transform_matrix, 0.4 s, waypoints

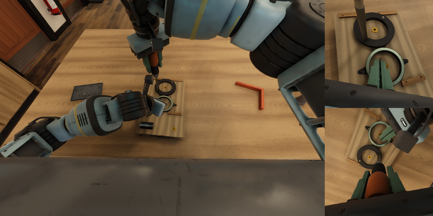R 546 35 192, 7 -8 -99, -56 82 -11, 37. L 484 16 49, 58 -33 -75, -50 -87 0, 2. Base. Camera 200 0 471, 51 1 -86, 1 -100 0
right matrix: -0.824 -0.561 0.072 0.546 -0.566 0.821 -0.079 0.035 -0.015 -0.106 -0.994 0.192; gripper: 0.037
left matrix: 0.650 -0.496 0.576 0.484 -0.368 -0.868 -0.333 0.016 0.665 0.005 -0.747 0.049; gripper: 0.002
base: 0.000 0.000 0.000

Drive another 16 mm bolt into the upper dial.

right matrix: -0.722 -0.687 0.076 0.545 -0.691 0.720 -0.060 0.034 -0.014 -0.096 -0.995 0.191; gripper: 0.027
left matrix: 0.670 -0.490 0.558 0.485 -0.377 -0.872 -0.312 0.019 0.639 -0.002 -0.769 0.033; gripper: 0.000
